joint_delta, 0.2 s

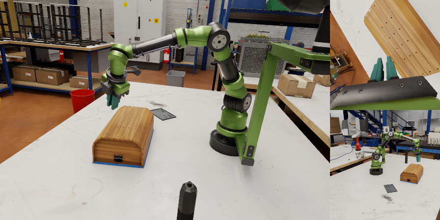R joints -52 34 -37 81 -25 74 -64, 479 152 192, 26 -33 -91, -87 34 -37, 13. Camera 163 890 493, 14 -92 -37, -98 -18 7

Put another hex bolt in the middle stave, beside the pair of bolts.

R524443479588527393560500
